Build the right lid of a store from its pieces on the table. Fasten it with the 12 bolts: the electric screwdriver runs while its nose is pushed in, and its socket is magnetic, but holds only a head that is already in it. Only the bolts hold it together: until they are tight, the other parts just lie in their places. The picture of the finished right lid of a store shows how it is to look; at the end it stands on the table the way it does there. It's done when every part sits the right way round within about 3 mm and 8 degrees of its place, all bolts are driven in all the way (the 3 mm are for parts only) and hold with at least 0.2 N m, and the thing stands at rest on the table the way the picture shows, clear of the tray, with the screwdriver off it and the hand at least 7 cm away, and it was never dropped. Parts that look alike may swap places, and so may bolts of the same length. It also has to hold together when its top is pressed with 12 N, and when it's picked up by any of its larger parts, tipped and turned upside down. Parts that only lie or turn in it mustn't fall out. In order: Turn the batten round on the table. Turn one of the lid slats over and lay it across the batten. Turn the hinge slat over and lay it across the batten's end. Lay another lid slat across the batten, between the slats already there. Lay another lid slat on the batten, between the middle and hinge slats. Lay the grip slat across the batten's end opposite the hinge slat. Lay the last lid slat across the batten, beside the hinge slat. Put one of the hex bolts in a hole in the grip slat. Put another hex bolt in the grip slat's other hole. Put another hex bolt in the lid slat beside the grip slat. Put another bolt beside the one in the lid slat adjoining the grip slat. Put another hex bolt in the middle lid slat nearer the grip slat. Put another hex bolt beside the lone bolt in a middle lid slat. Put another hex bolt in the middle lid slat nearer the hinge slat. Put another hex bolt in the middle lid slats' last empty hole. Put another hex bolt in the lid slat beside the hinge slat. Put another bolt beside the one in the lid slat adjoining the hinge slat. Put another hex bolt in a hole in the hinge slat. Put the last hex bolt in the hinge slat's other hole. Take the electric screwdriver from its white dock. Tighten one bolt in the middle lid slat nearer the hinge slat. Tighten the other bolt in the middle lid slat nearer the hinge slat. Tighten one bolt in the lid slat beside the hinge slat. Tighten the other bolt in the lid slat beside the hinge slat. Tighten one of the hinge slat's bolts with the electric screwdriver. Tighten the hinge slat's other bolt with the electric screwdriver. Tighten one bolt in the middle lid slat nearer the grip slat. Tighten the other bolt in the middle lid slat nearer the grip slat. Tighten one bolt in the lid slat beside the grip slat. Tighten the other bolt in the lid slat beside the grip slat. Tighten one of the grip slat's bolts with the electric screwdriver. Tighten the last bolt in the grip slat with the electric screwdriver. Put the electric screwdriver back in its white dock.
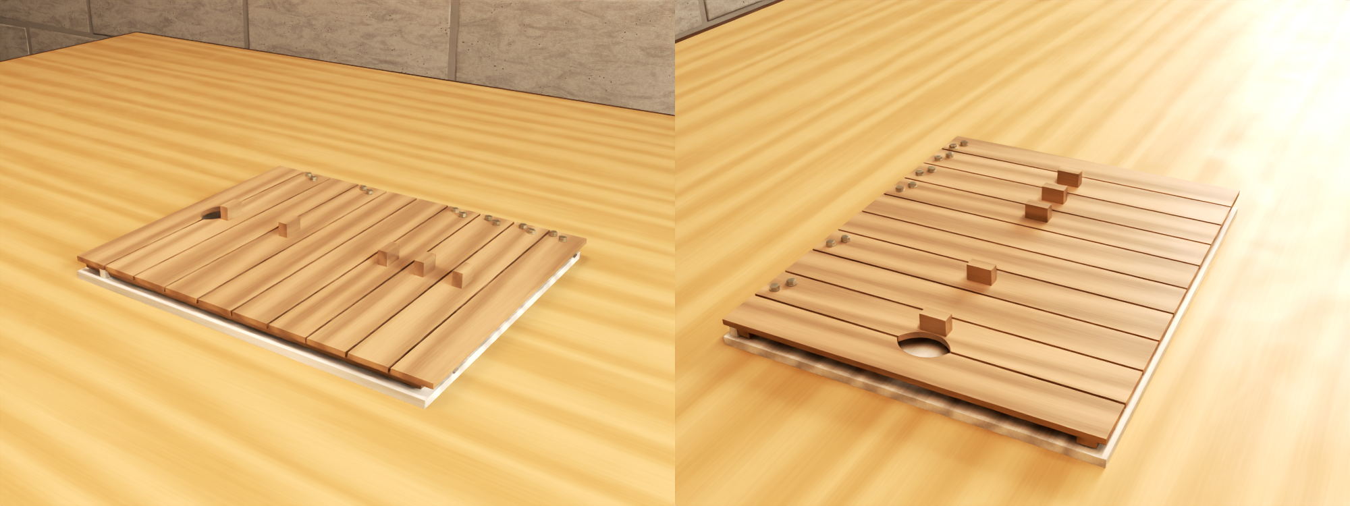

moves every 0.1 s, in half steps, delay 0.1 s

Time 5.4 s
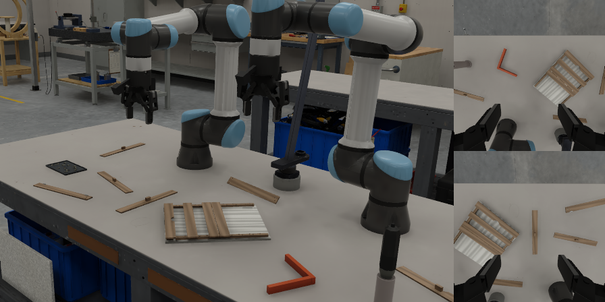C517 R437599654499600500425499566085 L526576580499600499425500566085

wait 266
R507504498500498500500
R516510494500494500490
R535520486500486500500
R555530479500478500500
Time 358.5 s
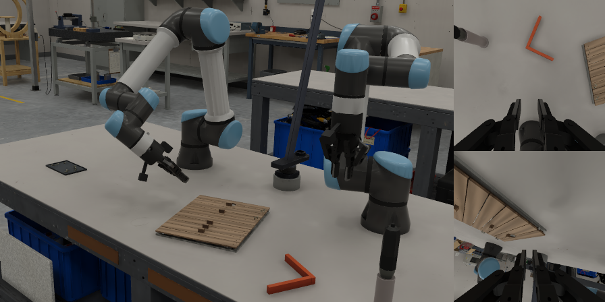C517 R469649667574567509465526590010 L578608569500600498425501566028

R416500555490506516500
R416502555492506516500
R416502555494504517500
R418502555494504517500
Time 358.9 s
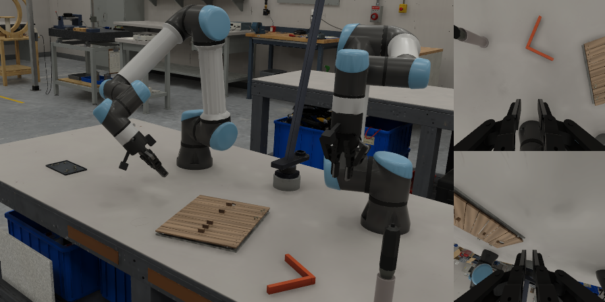C517 R448649681565576499467530590010 L578608569500600498425501566028

R418502555494506517500
R416502555494506517500
R414504554495506517500
R414504552497506518500
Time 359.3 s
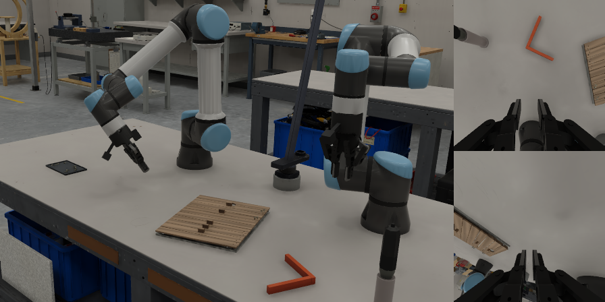C517 R433650691557582492467531589010 L578608569500600498425501566028

R414504554499506518500
R414504554499506518500
R414504554499506518500
R414504554499506518500
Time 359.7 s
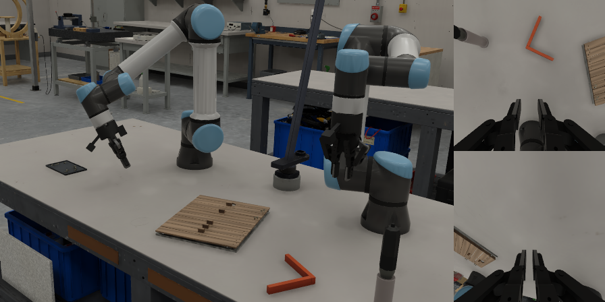C517 R412651705544589487468529590010 L578608569500600498425501566028

R411506556499506518500
R414506554501506519500
R414506554504506517500
R414508554506508518500
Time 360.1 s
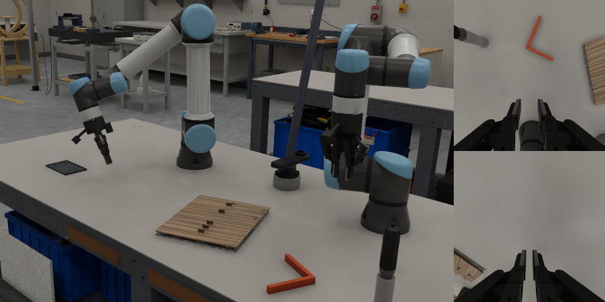C517 R394652717532594485469525592010 L578608569500600498425501566028

R413512556506508518500
R415510557506508518500
R415508557506508518500
R414508554506508518500
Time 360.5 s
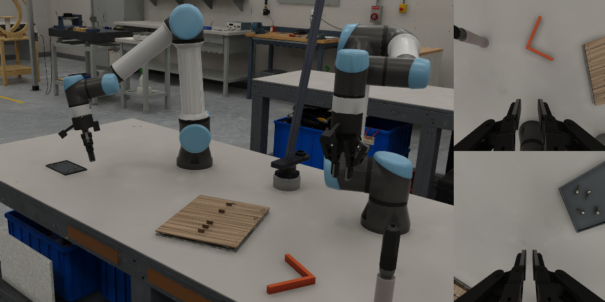C517 R376654730520597487473518594010 L578608569500600498425501566028

R416510555508508517500
R413512556508508517500
R416512555509508515500
R417512557511508515500
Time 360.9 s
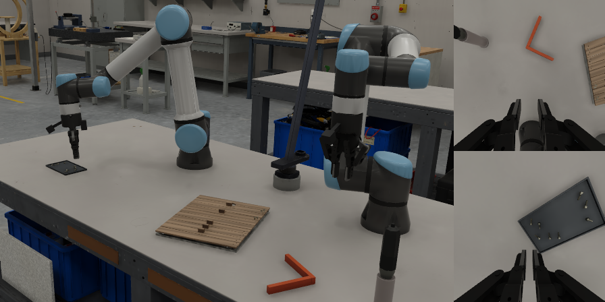C517 R360656740509599490476512596010 L578608569500600498425501566028

R415512557511508515500
R421514552511508515500
R434516541509508513500
R451518531506506510500
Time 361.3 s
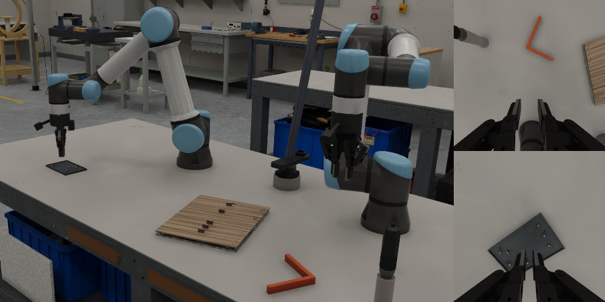C517 R341659754498600498482501598010 L578608569500600498425501566028

R471516517
R488514507
R494506500501500502500
R499502498
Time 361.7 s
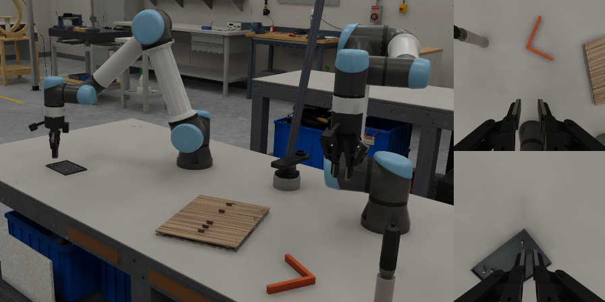C517 R336661757495600500484499599010 L578608569500600498425501566028

R501500498
hold
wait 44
R502502501
R508508500500504500500
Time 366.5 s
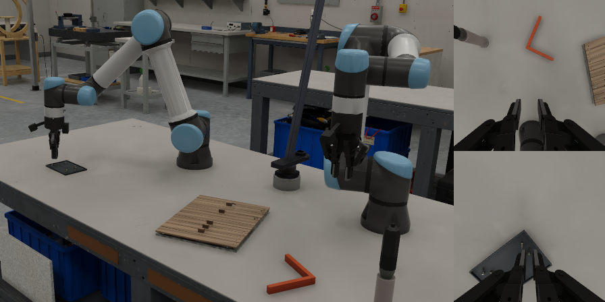C517 R335662757494600500484499599010 L578608569500600498425501566028

R514516502500508500500
R520524503500510500500
R520526503500510500500
R512522501500506500500
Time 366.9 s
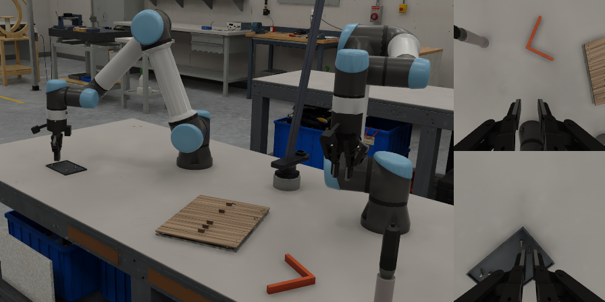C517 R338665758495600501489499599010 L578608569500600498425501566028

R504514499
R502510501
R500506500
hold
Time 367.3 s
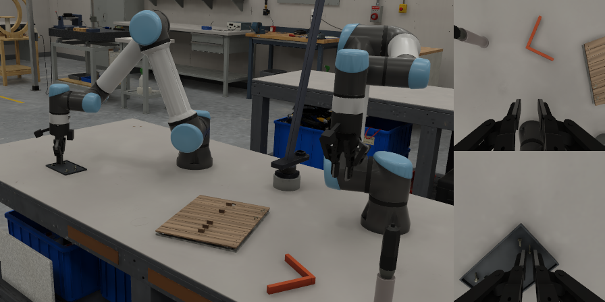C517 R340669758495600501492499600010 L578608569500600498425501566028

hold
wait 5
R500502500500500500490
hold
hold
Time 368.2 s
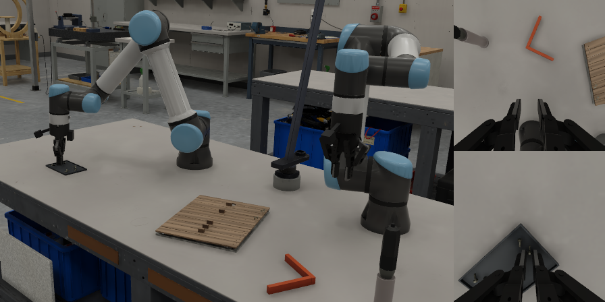C517 R340669758495600501491499600006 L578608569500600498425501566028

hold
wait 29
R500496500
R502484501
R507470496
